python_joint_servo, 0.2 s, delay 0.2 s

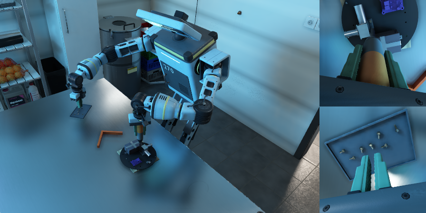R joints 92 36 -82 54 79 -78 -104, 614 -360 48, 0 1 -100, -85 -53 0, 8. L joints 100 38 -81 94 81 -93 -65, 522 203 167, -2 1 -100, 87 -50 -2, 34. Torso joints 447. Base. Camera 1127 1029 1113, -53 -60 -60, -77 64 5
right.servo_j([1.601, 0.629, -1.425, 0.939, 1.383, -1.356, -1.815])
right.gripper.move(0.008)
left.servo_j([1.740, 0.670, -1.414, 1.643, 1.414, -1.624, -1.130])
left.gripper.move(0.034)
torso.move(0.447)
base.move(0.000, 0.000, 0.000)

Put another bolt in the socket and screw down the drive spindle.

right.servo_j([1.597, 0.621, -1.426, 0.924, 1.385, -1.353, -1.823])
right.gripper.move(0.009)
left.servo_j([1.611, 0.648, -1.255, 1.640, 1.316, -1.707, -1.158])
left.gripper.move(0.000)
torso.move(0.448)
